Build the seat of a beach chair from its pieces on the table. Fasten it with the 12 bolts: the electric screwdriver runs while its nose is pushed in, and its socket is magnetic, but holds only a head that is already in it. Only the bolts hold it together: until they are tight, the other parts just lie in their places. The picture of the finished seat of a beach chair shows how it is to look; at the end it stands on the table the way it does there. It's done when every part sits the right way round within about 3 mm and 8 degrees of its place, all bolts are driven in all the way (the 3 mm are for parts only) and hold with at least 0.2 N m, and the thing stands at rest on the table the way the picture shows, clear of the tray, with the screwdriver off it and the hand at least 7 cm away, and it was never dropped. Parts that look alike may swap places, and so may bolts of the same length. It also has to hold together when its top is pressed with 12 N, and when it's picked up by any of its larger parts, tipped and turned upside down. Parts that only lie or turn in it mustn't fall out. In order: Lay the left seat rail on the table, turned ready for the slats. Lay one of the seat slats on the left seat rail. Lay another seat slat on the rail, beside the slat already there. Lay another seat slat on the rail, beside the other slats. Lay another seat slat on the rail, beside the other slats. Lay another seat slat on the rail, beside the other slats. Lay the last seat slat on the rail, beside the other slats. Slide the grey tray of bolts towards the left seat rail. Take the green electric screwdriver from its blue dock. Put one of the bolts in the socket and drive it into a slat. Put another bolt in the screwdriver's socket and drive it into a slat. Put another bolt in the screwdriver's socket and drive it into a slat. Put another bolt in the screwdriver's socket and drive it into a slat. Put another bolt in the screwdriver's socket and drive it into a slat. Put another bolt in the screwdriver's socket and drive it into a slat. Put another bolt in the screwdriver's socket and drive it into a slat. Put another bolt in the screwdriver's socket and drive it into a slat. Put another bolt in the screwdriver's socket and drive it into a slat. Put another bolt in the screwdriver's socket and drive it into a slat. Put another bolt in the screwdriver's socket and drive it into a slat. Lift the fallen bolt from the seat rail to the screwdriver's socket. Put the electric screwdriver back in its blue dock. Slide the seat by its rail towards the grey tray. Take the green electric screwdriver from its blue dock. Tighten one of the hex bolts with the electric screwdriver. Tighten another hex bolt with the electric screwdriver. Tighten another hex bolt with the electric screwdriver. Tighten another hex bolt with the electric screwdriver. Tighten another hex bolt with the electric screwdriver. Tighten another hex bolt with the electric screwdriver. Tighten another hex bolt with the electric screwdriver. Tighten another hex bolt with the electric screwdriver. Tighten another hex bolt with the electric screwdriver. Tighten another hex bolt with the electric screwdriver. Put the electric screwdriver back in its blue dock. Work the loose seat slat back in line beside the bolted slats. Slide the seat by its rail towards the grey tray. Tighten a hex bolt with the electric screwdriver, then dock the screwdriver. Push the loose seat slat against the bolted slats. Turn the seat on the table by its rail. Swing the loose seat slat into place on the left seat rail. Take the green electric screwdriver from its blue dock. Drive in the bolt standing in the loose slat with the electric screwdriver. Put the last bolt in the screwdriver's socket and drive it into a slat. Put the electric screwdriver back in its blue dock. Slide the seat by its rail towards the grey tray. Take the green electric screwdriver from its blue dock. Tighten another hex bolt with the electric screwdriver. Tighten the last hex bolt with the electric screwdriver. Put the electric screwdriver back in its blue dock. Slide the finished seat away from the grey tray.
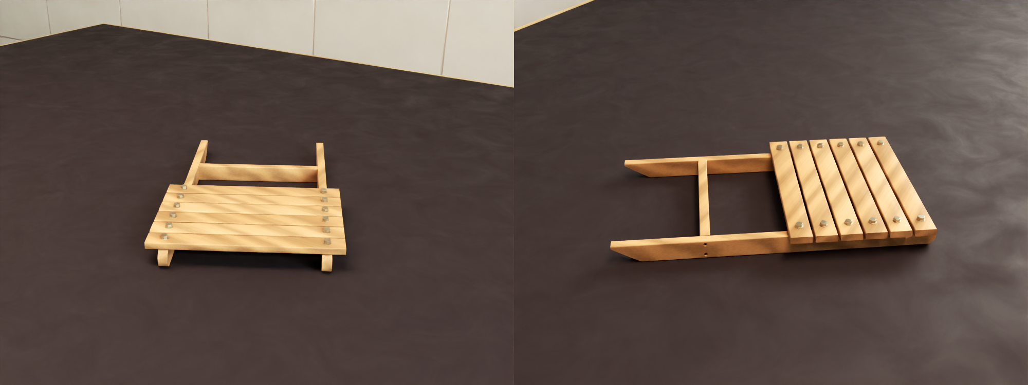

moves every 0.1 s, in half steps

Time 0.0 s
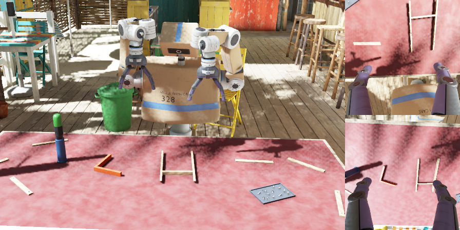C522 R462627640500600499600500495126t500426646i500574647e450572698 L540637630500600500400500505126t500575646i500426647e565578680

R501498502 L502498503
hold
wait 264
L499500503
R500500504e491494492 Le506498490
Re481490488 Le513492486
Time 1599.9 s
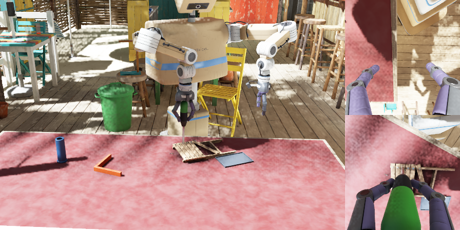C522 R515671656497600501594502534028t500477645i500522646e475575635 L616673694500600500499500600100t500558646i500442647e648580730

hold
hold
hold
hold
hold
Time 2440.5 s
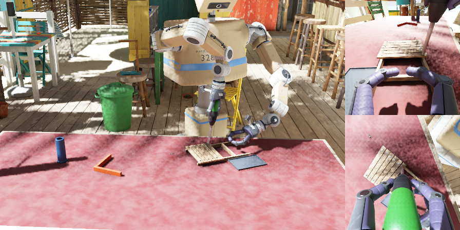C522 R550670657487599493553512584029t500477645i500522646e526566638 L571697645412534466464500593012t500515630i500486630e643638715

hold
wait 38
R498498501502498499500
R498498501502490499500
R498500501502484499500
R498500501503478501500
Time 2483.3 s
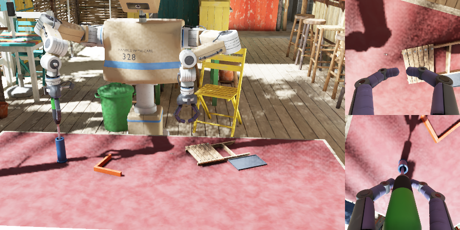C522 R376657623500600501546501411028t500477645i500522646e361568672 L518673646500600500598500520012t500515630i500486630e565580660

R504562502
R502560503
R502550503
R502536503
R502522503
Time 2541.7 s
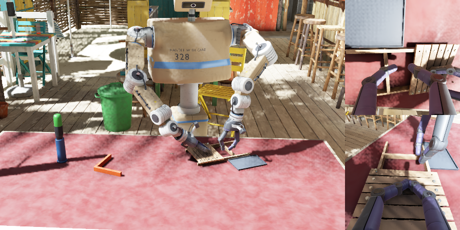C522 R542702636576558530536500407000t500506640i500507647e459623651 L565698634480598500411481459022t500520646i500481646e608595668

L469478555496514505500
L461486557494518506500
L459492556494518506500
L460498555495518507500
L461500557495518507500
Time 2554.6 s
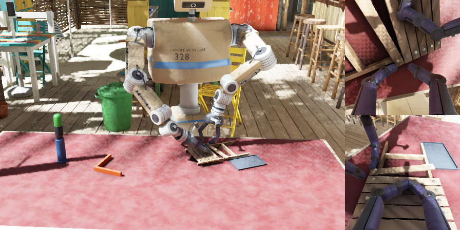C522 R542702636576558529536500407000t500506640i500507647e460623651 L544702659470595497405470490022t500519646i500481646e607600669

hold
hold
hold
hold
hold
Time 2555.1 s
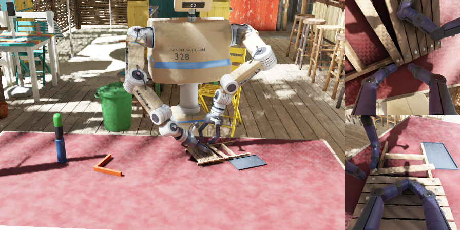C522 R542702636576558529536500407000t500506640i500507647e460623651 L544702659470595497405470490022t500519646i500481646e607600669

hold
hold
hold
hold
hold
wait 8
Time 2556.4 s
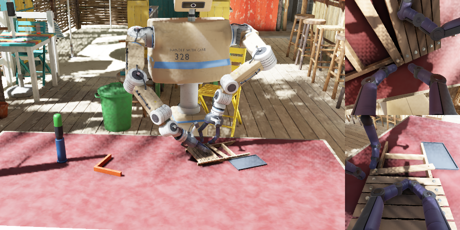C522 R542702636576558529536500407000t500506640i500507647e460623651 L544702659470595497405470490022t500519646i500481646e607600669

hold
hold
hold
hold
hold
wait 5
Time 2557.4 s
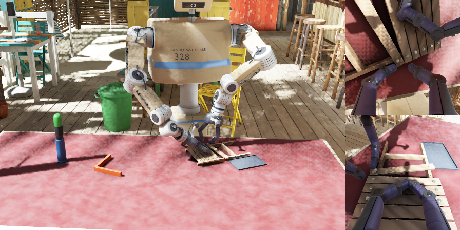C522 R542702636576558530536500407000t500506640i500507647e460623651 L544702659470595497405470490022t500519646i500481646e607600669

hold
hold
hold
hold
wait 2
L498496501
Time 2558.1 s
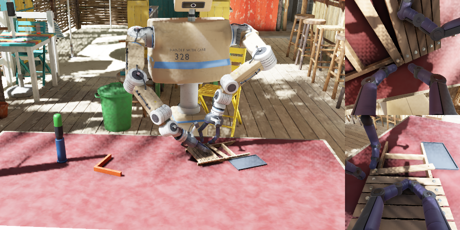C522 R542702636576558530536500407000t500506640i500507647e460623651 L544702659470595497405470490022t500519646i500481646e607600669

hold
hold
hold
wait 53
L502490503500498500500
L509470504502494499500
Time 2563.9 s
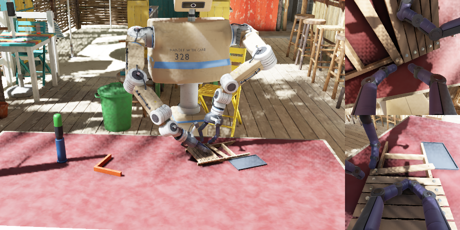C522 R542702636576558529536500407000t500506640i500507647e460623651 L544701659470595496405470489022t500519646i500481646e607600669

L518458494503490498500
L524460474505486497500
L530476460507482496500
L532486447508480493500
L533496446508480493500
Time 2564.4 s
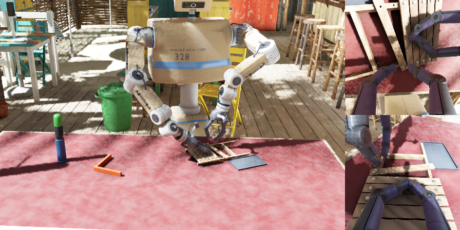C522 R542702636576558529536500407000t500506640i500507647e460623651 L550694651473596497407474475022t500519646i500481646e610594668

L534498443506478494500
L536500442506478494500
L534498443506478494500
L532498444506480494500
L529498446503482494500
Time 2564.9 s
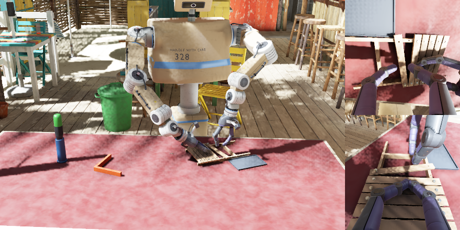C522 R542702636576558529536500407000t500506640i500507647e459623651 L559694636478598499412480456022t500519646i500481646e607594668

L522502455501486495500
L509512472501490497500
L501514486
L500506496499498498500
L500500500
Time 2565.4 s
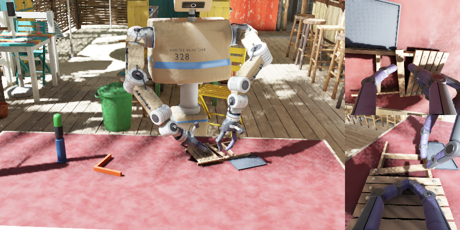C522 R542702636576558529536500407000t500506640i500507647e459623651 L562697628481598499416483449022t500519646i500481646e602597667

hold
hold
hold
hold
hold
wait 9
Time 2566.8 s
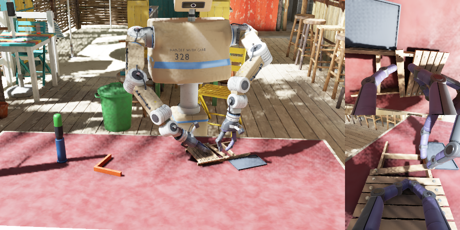C522 R542702636576558530536500407000t500506640i500507647e459623651 L562697628481598499416483449022t500519646i500481646e601597667

hold
hold
hold
hold
hold
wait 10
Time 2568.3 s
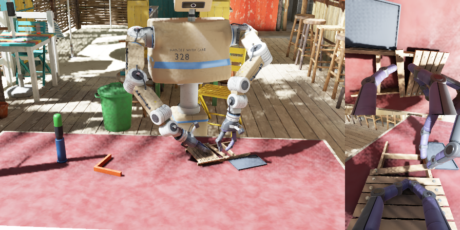C522 R542702636576558529536500407000t500506640i500507647e459623651 L562697628481598499416483449022t500519646i500481646e601597667

hold
hold
hold
hold
hold
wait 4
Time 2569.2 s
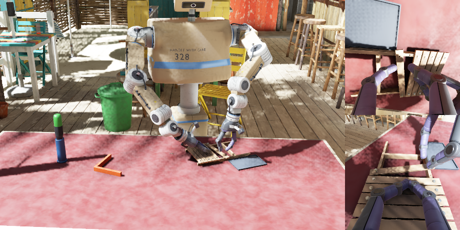C522 R542702636576558530536500407000t500506640i500507647e459623651 L561697628481598499416483449022t500519646i500481646e601597667

hold
hold
hold
hold
hold
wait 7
